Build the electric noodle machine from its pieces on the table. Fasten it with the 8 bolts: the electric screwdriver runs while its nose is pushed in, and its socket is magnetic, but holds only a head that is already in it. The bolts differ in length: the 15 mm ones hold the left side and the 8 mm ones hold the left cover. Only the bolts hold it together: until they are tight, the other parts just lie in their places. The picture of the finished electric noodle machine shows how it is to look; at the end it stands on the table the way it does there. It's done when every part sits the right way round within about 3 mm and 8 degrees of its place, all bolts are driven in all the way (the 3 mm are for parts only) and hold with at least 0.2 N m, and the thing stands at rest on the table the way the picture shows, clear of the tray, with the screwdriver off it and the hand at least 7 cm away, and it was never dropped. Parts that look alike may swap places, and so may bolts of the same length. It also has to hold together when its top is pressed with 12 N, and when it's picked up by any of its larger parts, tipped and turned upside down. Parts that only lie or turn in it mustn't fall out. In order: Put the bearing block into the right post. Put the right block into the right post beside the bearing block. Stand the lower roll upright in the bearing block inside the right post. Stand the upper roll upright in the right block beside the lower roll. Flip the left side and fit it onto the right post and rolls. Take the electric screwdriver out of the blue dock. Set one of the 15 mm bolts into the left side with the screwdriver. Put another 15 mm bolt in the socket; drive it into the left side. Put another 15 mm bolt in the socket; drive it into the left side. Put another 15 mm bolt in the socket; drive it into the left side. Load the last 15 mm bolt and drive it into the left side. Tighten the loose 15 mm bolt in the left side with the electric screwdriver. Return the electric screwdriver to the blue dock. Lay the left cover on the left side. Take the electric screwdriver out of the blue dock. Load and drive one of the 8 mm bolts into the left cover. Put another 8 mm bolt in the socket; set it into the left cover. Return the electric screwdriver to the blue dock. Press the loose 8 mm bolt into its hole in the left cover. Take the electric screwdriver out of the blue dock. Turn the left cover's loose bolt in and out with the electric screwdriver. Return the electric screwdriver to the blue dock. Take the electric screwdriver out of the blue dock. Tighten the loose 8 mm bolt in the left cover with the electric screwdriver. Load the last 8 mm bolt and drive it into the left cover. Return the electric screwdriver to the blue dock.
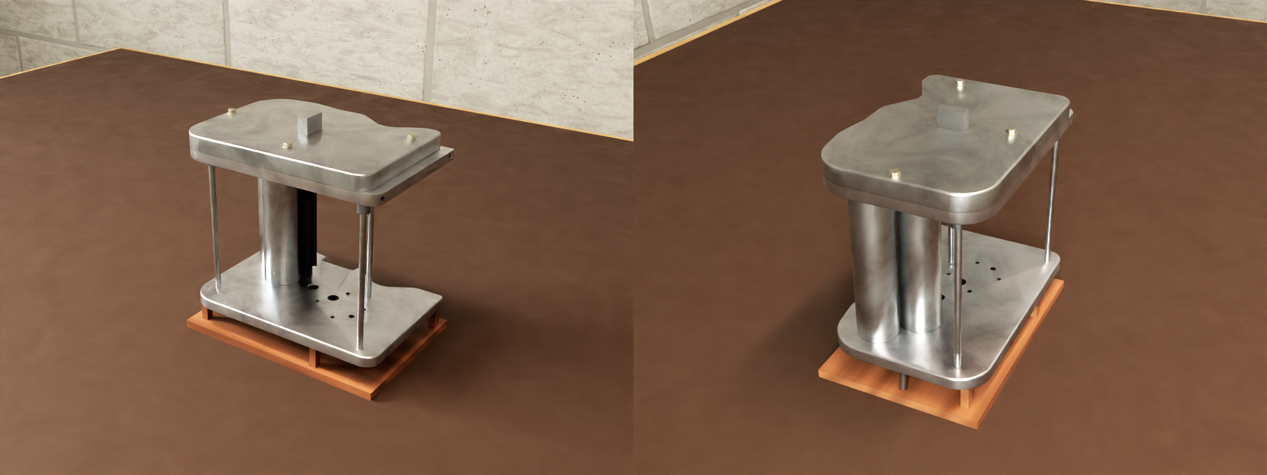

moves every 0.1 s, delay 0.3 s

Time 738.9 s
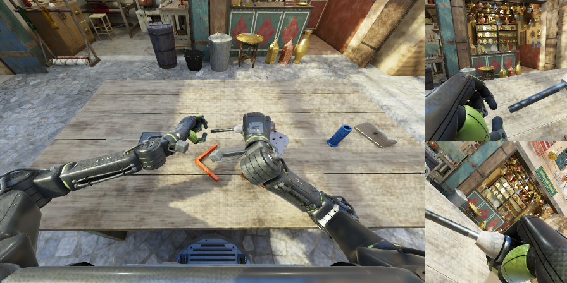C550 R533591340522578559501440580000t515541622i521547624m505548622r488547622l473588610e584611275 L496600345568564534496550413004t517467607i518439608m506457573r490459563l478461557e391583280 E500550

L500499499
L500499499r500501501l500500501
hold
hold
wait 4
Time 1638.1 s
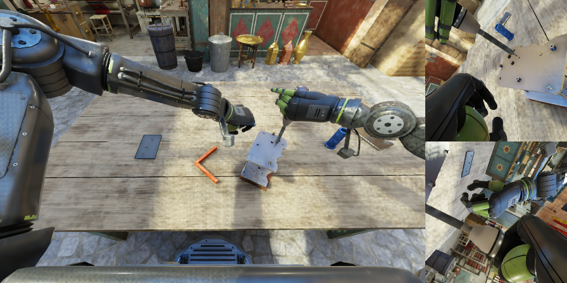C550 R554572347484528595402502483000t515543622i521549625m504544621r488547622l473589609e633558249 L525602344504596526405512471004t517467607i518439608m507457574r490460566l479461560e433526308 E500550

hold
hold
hold
hold
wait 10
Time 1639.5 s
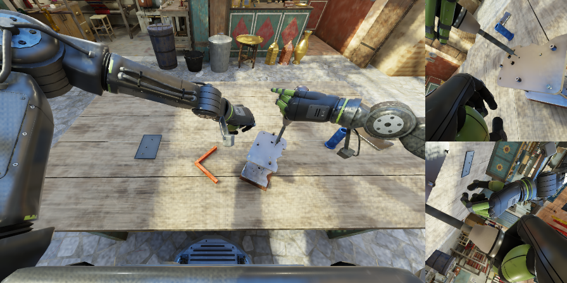C550 R554572347484528595402502483000t515543622i521549625m504544621r488547622l473589609e633558249 L525602344504596526405512471004t517467607i518439608m507457574r490460566l479461560e433526308 E500550

hold
hold
hold
hold
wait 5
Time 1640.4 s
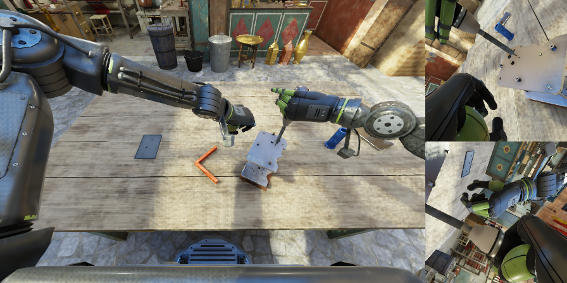C550 R554572347484528595402502483000t515543622i521549625m504544621r488547622l473589609e633558249 L525602344504596526405512471004t517467607i518439608m507457574r490460566l479461560e433526308 E500550

R498498499
hold
hold
hold
hold
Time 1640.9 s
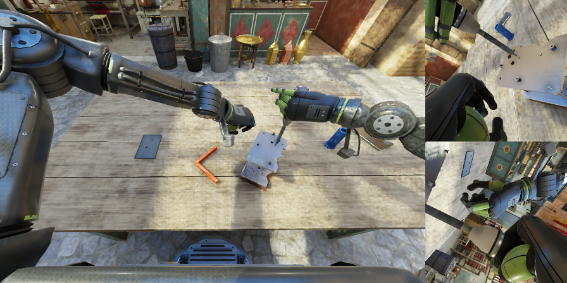C550 R554572347484528595402502483000t515543622i521549625m504544621r488547622l473589609e633558250 L525602344504596526405512471004t517467607i518439608m507457574r490460566l479461560e433526308 E500550

hold
hold
hold
hold
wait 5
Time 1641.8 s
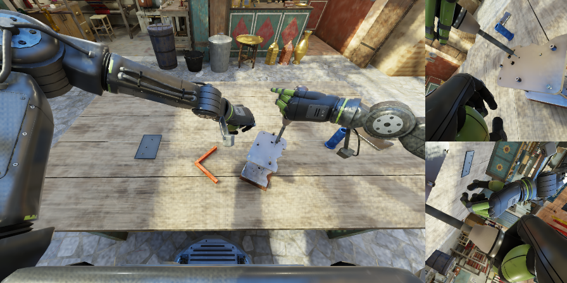C550 R554572347484528595402502483000t515543622i521549625m504544621r488547622l473589609e633558250 L525602344504596526405512471004t517467607i518439608m507457574r490460566l479461560e433526308 E500550

hold
hold
hold
hold
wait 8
